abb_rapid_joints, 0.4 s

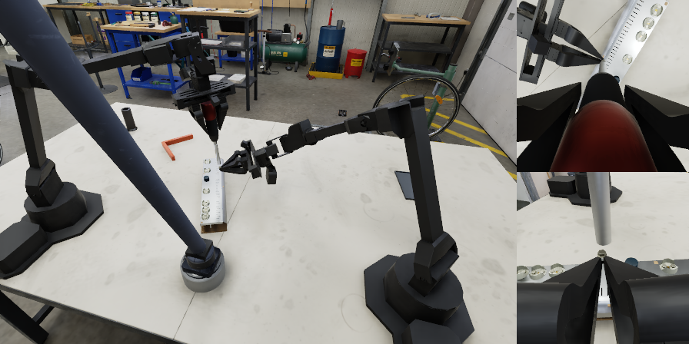R joints 50 30 97 87 56 60, 269 45 108, -36 86 -37, 92 39 0, 2. L joints 64 16 64 0 95 110, 260 64 248, 3 -8 -100, -72 69 -8, 35. Camera -310 -211 571, 77 20 -60, 26 -97 1
T_ROB_R: MoveAbsJ [50.3,29.6,96.6,87.1,55.7,59.7], vmax, fine, tool0;
T_ROB_R: g_MoveTo 1.7;
T_ROB_L: MoveAbsJ [63.6,16.0,64.3,0.4,94.9,109.8], vmax, fine, tool0;
T_ROB_L: g_MoveTo 34.6;

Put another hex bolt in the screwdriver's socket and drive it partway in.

T_ROB_R: MoveAbsJ [50.3,29.3,96.5,86.9,55.7,60.6], vmax, fine, tool0;
T_ROB_R: g_MoveTo 0.0;
T_ROB_L: MoveAbsJ [63.6,16.0,64.2,0.3,94.9,109.8], vmax, fine, tool0;
T_ROB_L: g_MoveTo 23.5;
